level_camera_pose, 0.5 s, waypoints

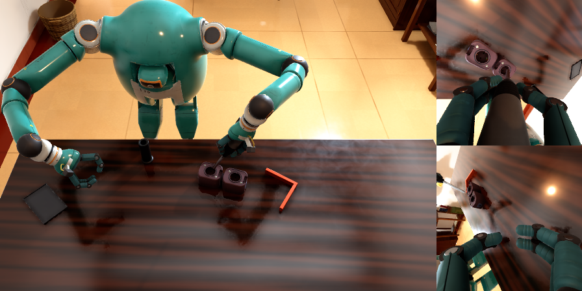R -395 1025 709, 70 71 3, -58 59 -56, 20, tips 0 -19 130, 12 18 131, -12 18 131. L 39 964 770, -39 92 3, -88 -36 -31, 23, tips 0 19 145, 12 -20 147, -12 -23 147. Base. Camera 1935, 1 77 64, 100 -1 0
R401756427570571503442559444020t500500500i500500500m500500500 L510741442461592503412464469023t500500500i500500500m500500500 B500500500

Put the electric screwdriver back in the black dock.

L476730455478598502440488421008t500483493i500516493m500516494
